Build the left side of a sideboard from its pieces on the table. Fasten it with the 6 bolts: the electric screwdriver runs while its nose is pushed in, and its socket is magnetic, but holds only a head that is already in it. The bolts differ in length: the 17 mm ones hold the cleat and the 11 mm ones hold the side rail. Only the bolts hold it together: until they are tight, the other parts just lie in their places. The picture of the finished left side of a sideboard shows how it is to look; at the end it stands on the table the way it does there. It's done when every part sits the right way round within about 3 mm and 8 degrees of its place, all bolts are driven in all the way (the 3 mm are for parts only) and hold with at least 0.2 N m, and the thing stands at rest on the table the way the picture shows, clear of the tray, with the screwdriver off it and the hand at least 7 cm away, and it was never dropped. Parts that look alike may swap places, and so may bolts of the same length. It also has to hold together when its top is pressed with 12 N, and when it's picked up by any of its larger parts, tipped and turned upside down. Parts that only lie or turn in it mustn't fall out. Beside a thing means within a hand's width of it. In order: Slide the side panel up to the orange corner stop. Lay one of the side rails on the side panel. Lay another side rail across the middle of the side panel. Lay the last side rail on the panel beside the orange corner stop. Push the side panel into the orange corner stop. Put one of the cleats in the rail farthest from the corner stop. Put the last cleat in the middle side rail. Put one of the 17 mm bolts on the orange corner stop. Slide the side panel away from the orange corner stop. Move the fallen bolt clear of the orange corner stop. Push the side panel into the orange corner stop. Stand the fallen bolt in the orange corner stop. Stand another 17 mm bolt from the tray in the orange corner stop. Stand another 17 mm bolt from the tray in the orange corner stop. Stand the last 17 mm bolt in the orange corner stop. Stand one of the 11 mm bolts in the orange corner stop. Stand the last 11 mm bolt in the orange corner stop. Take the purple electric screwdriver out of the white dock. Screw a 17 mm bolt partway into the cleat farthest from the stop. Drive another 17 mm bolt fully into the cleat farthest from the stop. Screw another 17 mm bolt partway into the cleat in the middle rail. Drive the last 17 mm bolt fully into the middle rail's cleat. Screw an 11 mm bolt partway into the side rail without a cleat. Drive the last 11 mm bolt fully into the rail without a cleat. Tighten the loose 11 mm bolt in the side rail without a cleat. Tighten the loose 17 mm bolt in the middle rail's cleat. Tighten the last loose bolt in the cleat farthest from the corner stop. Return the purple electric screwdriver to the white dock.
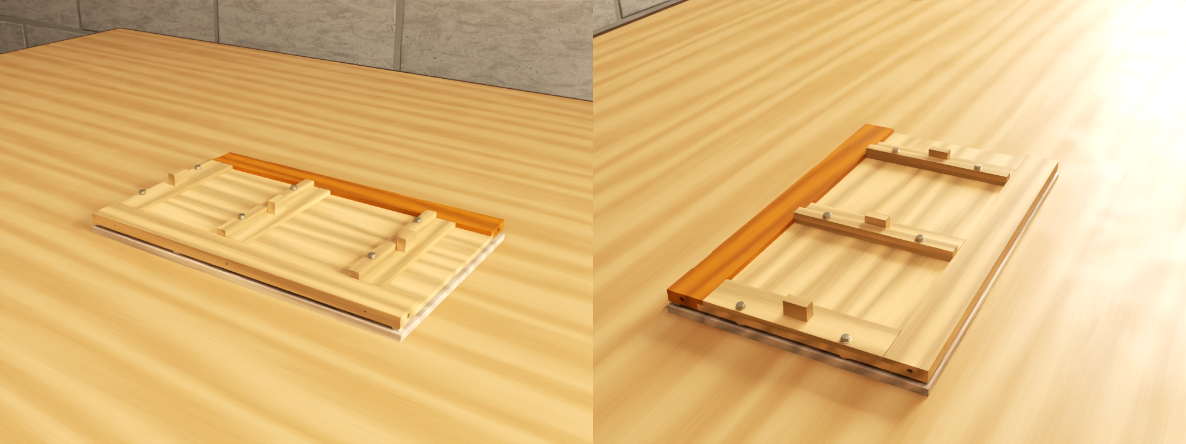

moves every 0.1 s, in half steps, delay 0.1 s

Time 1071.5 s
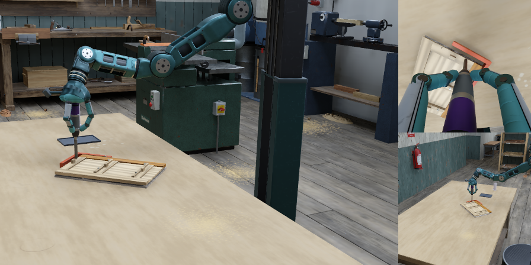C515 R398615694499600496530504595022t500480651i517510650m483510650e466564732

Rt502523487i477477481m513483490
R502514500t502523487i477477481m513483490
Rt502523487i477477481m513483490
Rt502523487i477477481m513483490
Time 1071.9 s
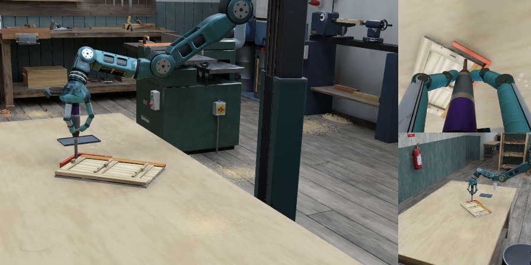C515 R398616694499600496530504595022t500480651i517510650m483510650e467565732

Rt502523487i477477481m513483490
Rt502523487i477477481m513483490
Rt502523487i477477481m513483490
Rt502523487i477477481m513483490
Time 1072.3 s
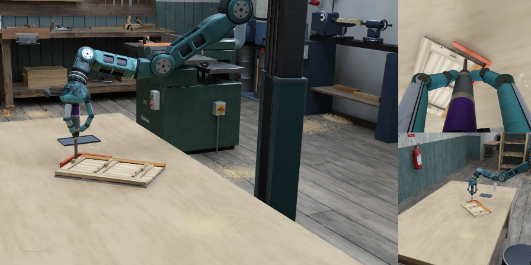C515 R398616694499600496530504595022t500480651i517510650m483510650e466565732

Rt502523487i477477481m513483490
Rt502523487i477477481m513483490
Rt502523487i477477481m513483490
Rt502523487i477477481m513483490
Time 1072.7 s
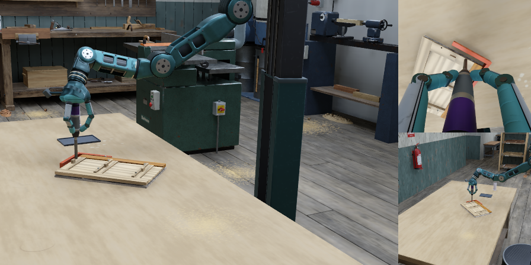C515 R398616694499600496530504595022t500480651i517510650m483510650e466565732

R502502500t502523487i477477481m513483490
R490422493t502523487i477477481m513483490
R477338487t502523487i477477481m513483490
R477346487t502524487i477477481m513483490
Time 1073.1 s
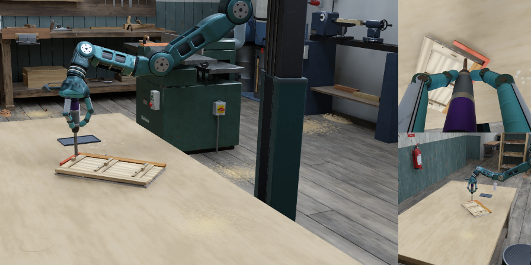C515 R397606693500600496530504595023t500480651i517510650m483510650e465563732

R496430496t502524487i477477481m513483490
Rt502524487i477477481m513483490
Rt502523487i477477481m513483490
Rt502524487i477477481m513483490
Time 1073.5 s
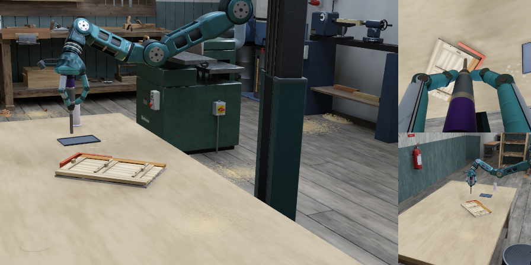C515 R396592692500600496530504595023t500480651i517510650m483510650e461554730

Rt502524487i477477481m513483490
Rt502524487i477477481m513483490
Rt502524487i477477481m513483490
Rt502524487i477477481m513483490
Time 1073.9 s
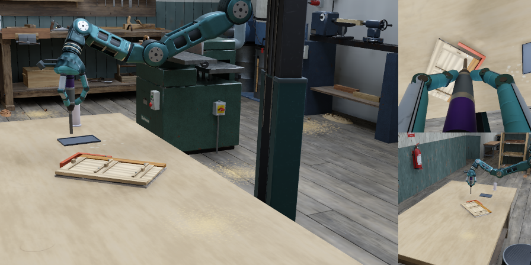C515 R395592692500600496530504595023t500480651i517510650m483510650e461554730

Rt502524487i477477481m513483490
Rt502524487i477477481m513483490
R500498500t502524487i477477481m513483490
Rt502524487i477477481m513483490
Rt502524487i477477481m513483490
Rt502524487i477477481m513483490
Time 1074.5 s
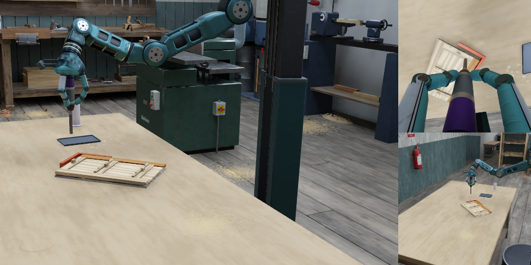C515 R395592692500600496530504595023t500480651i517510650m483510650e461554730

Rt502524487i477477481m513483490
Rt502524487i477477481m513483490
Rt502524487i477477481m513483490
Rt502524487i477477481m513483490
Rt502524487i477477481m513483490
Rt502524487i477477481m513483490
Rt502524487i477477481m513483490
Rt502524487i477477481m513483490
Rt502524487i477477481m513483490
Rt502524487i477477481m513483490
Rt502524487i477477481m513483490
Rt502524487i477477481m513483490
Rt502524487i477477481m513483490
Rt502524487i477477481m513483490
Rt502524487i477477481m513483490
Rt502524487i477477481m513483490
Rt502524487i477477481m513483490
Rt502524487i477477481m513483490
Rt502524487i477477481m513483490
Rt502524487i477477481m513483490
Rt502524487i477477481m513483490
Rt502524487i477477481m513483490
Rt502524487i477477481m513483490
Rt502524487i477477481m513483490
Rt502524487i477477481m513483490
Rt502524487i477477481m513483490
Rt502524487i477477481m513483490
R508502504t502524487i477477481m513483490
R518508507t502524487i477477481m513483490
R537518516t502524487i477477481m513483490
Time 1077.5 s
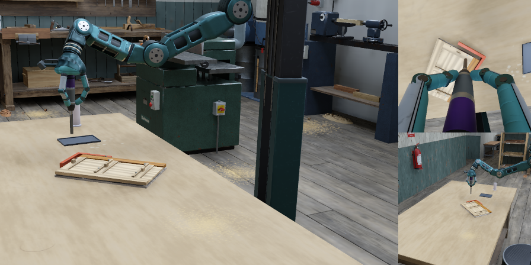C515 R396593692500600496530504595023t500480651i517510650m483510650e461555730

R555528523t502524487i477477481m513483490
R574538530t502524487i477477481m513483490
R586540536t502524487i477477481m513483490
R586538536500500498500t502524486i477477481m513483490
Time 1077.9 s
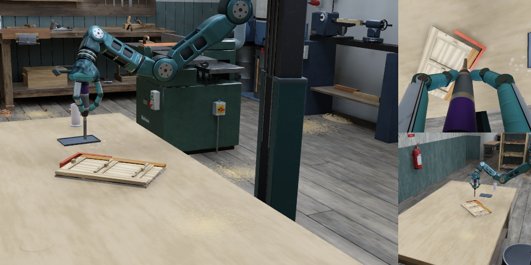C515 R408599697499600496530504595022t500480651i517510650m483510650e469568733

R576532530t502524486i477477481m513483490
R555522521t502524487i477477481m513483490
R535514514t502524487i477477481m513483490
R516506507t502524487i477477481m513483490
